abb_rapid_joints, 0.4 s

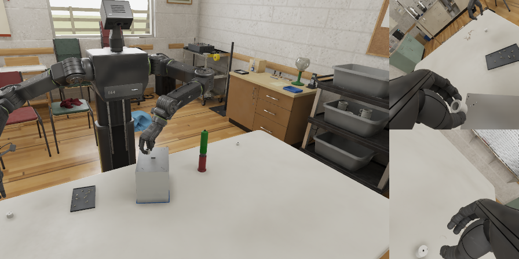R joints -46 57 36 95 79 -43 -20, 345 -561 122, 0 0 -100, 100 0 0, 26, tips 12 20 105, 20 59 105, 6 59 105, -8 34 56, -18 33 50. L joints 87 27 -98 97 88 -44 -3, 497 -36 245, 0 0 -100, -29 96 0, 15, tips 13 -27 104, 20 -54 105, 5 -54 105, -8 -36 47, -18 -35 42. Torso joints 791. Base. Camera 1346 -381 791, -75 50 -44, 53 84 5
T_ROB_R: MoveAbsJ [-46.0,57.3,36.2,95.4,78.7,-42.8,-20.5], vmax, fine, tool0;
T_ROB_R: g_MoveTo 25.9;
T_ROB_R: Set_thumb [12.3,20.2,104.7];
T_ROB_R: Set_index [19.8,58.7,105.4];
T_ROB_R: Set_middle [5.6,58.8,104.7];
T_ROB_R: Set_ring [-8.4,33.6,55.6];
T_ROB_R: Set_little [-18.1,32.7,49.8];
T_ROB_L: MoveAbsJ [86.9,26.8,-98.2,97.0,87.9,-43.9,-3.4], vmax, fine, tool0;
T_ROB_L: g_MoveTo 14.7;
T_ROB_L: Set_thumb [12.6,-27.0,103.6];
T_ROB_L: Set_index [19.9,-54.4,105.0];
T_ROB_L: Set_middle [4.9,-54.1,104.7];
T_ROB_L: Set_ring [-8.4,-36.0,46.8];
T_ROB_L: Set_little [-18.3,-35.5,42.4];
Set_torso [790.9];
Set_base [0.0,0.0,0.0];

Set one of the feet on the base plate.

T_ROB_R: MoveAbsJ [-46.7,57.3,37.5,96.2,78.5,-43.6,-19.9], vmax, fine, tool0;
T_ROB_R: g_MoveTo 26.1;
T_ROB_R: Set_thumb [12.3,20.3,104.7];
T_ROB_R: Set_index [19.8,59.5,105.4];
T_ROB_L: MoveAbsJ [88.9,23.7,-102.0,101.4,65.0,-45.7,36.5], vmax, fine, tool0;
T_ROB_L: g_MoveTo 0.1;
T_ROB_L: Set_thumb [13.7,-38.7,100.2];
T_ROB_L: Set_index [19.0,-48.5,103.4];
T_ROB_L: Set_middle [4.8,-48.1,102.8];
T_ROB_L: Set_ring [-8.6,-35.8,47.0];
T_ROB_L: Set_little [-18.0,-35.5,42.4];
Set_torso [785.0];
Set_base [0.0,-0.1,0.0];
